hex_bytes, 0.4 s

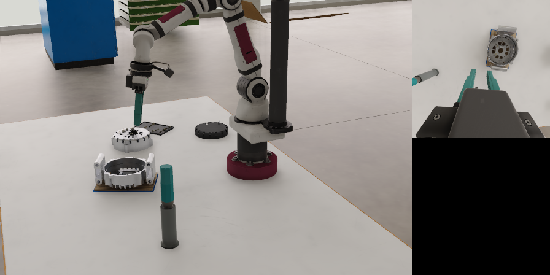R -217 558 1589, -13 99 -8, 1 8 100, 26. Camera 1561, -1 36 93, 100 2 0

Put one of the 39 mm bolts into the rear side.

848C478F38877AF5CAAD4
